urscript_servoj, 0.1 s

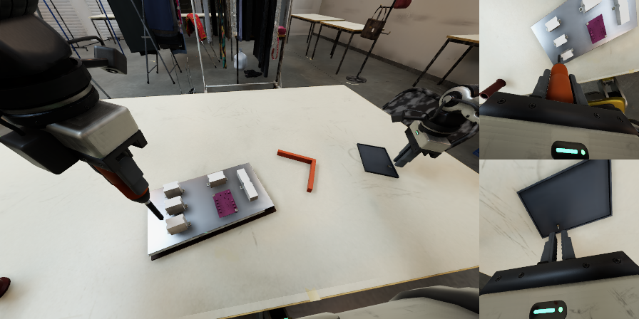R joints 67 81 -72 72 -92 85 -66, 395 -577 38, 0 0 -100, 84 -54 0, 10. L joints 112 44 -80 131 -64 99 -118, 284 133 223, 5 2 -100, -48 -88 -4, 34. Torso joints 300. Base. Head -8 46. Camera 120 -12 414, 69 -10 -72, -15 -99 0
servoj([1.1711, 1.4060, -1.2513, 1.2557, -1.6057, 1.4824, -1.1590]) # right
rq_move(231) # right
servoj([1.9539, 0.7599, -1.3938, 2.2853, -1.1090, 1.7268, -2.0561]) # left
rq_move(175) # left
set_torso([0.300])
set_base([0.000, 0.000, 0.0000])
set_head([-0.1462, 0.8041])

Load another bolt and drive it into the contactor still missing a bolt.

servoj([1.1705, 1.4063, -1.2516, 1.2557, -1.6053, 1.4813, -1.1592]) # right
servoj([1.9624, 0.7580, -1.3804, 2.2721, -1.0892, 1.7378, -2.0599]) # left
rq_move(255) # left
